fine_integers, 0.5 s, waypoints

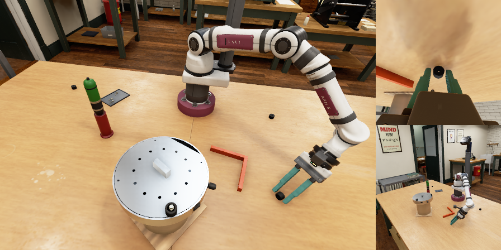R 401 298 19, 35 -49 -80, 81 59 0, 29. Camera 715 33 552, -72 -6 -69, -13 99 5
40096,29770,1928,11498,22636,-3850,2916

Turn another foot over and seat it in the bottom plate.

40431,29264,2229,13997,27402,-524,2916
